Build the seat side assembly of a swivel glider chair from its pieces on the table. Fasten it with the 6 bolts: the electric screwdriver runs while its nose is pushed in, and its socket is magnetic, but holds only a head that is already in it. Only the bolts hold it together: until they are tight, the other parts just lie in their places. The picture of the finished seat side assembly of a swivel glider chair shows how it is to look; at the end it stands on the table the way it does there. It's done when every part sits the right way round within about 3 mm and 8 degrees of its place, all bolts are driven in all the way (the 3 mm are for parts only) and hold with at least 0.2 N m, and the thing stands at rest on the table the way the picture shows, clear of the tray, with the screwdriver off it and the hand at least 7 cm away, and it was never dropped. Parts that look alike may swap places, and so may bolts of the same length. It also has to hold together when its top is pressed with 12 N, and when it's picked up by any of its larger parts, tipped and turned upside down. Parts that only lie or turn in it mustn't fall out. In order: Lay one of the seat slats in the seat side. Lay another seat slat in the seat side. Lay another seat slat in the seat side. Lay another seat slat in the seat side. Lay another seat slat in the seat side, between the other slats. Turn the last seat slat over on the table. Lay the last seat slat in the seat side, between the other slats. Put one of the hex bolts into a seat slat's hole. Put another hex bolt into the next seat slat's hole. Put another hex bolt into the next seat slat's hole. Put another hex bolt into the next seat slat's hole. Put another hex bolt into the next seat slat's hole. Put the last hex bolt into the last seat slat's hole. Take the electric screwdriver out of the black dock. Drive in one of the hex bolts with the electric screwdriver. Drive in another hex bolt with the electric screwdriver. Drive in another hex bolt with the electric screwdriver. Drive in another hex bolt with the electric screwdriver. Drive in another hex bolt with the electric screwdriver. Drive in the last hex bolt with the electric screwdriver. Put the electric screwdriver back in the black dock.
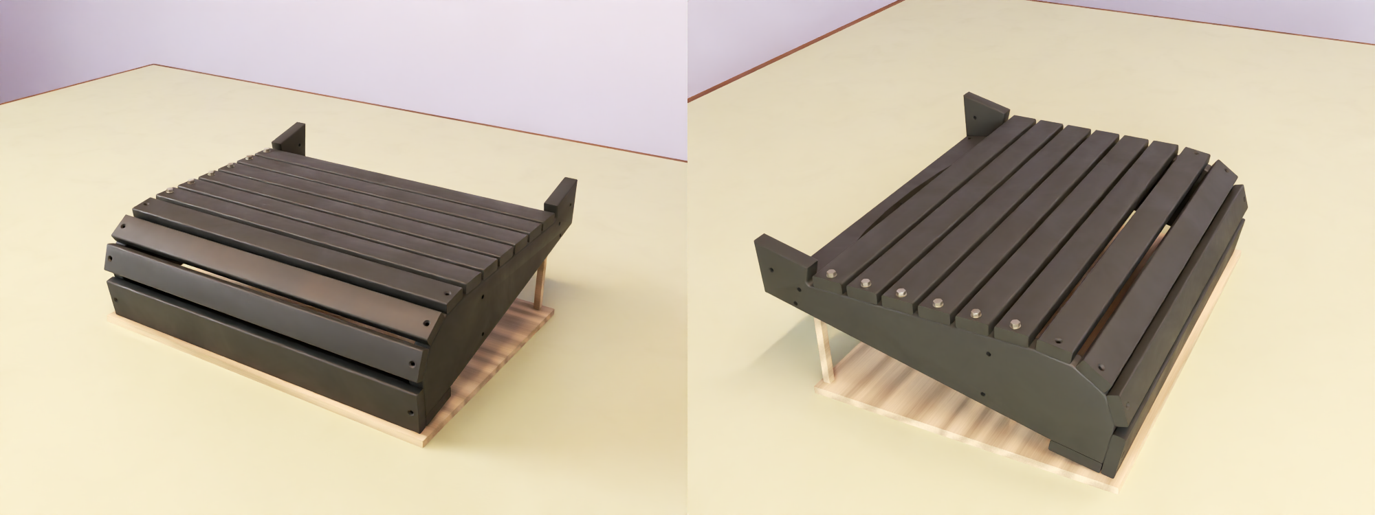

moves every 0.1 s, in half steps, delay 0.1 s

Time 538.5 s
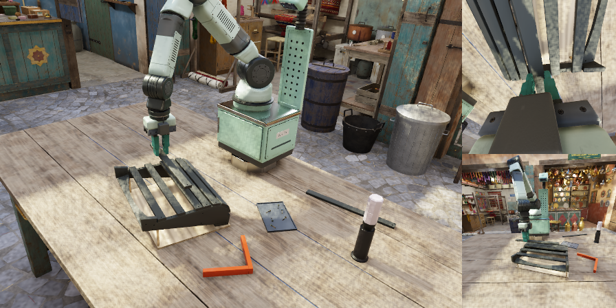C527 R448641515500600500413500451023e470515558

R513524445498502498500
R510532463
R505530484500502500500
R502520494
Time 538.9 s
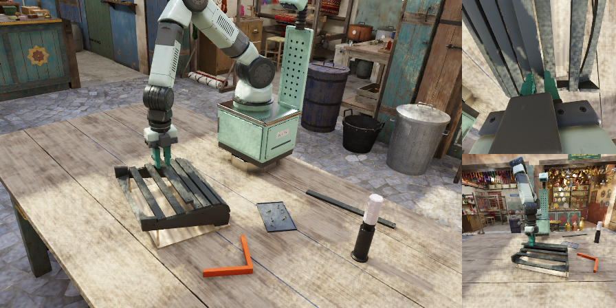C527 R451646504500600499412500452023e468520548

R500508500
hold
hold
hold
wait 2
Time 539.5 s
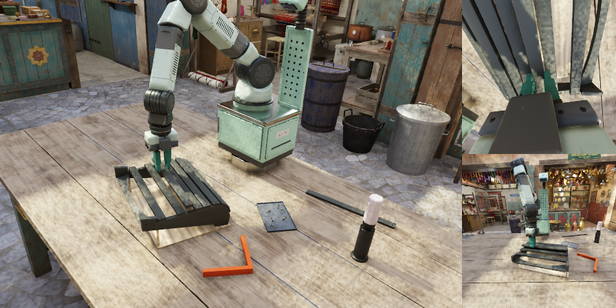C527 R451648504500600500412500452023e468522546

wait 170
R500506498
R500514498
R502516500
R500510500
R500506500
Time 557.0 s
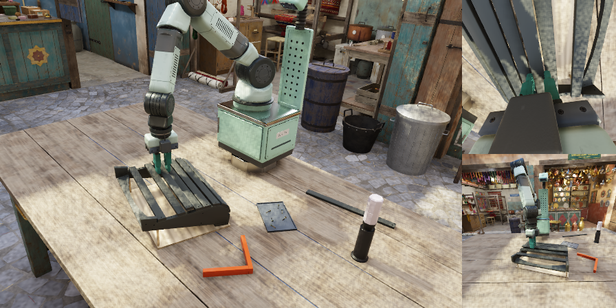C527 R451651504500600500412500452023e467523545

hold
R500502500
hold
hold
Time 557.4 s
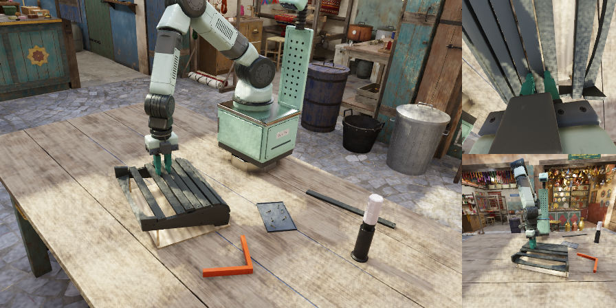C527 R451652504500600500412500452023e467524545

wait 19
R500502500500500502514
R500502500500500500504
hold
R500500498500500500500
